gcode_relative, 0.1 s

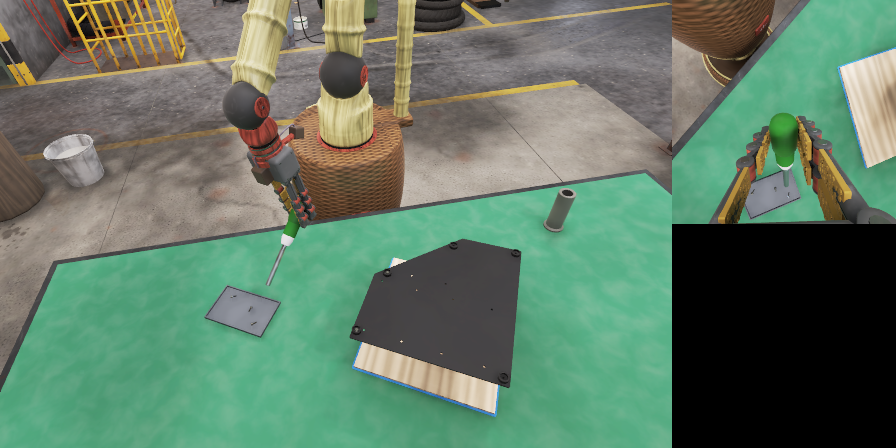R 390 -188 168, 0 21 -98, 75 65 14, 35. Base. Camera 1067 -198 776, -71 10 -70, 20 98 -6

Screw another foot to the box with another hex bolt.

G91 G1 X-7.8 Y-10.1 Z-11.0 A-0.9 B-1.4 C1.5 S25.8
